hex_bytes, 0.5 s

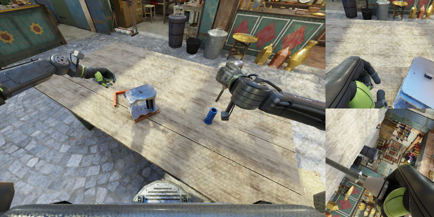R 295 288 411, 73 34 59, -64 3 77, 0, tips 15 41 122, 20 50 124, 4 47 122, -12 48 122, -28 48 109. L -260 390 490, 58 79 -17, -21 -5 -98, 4, tips 17 -33 107, 18 -61 108, 7 -43 74, -10 -40 66, -21 -39 60. Base. Head 0 50. Camera 580, 0 77 64, 100 0 0

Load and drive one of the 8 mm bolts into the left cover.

800800800800800800FFF7F97E481B80080080080080080080080080080D7FE7F7800800800800800800F42800800800800800800800800800800800800800800800800800800800800
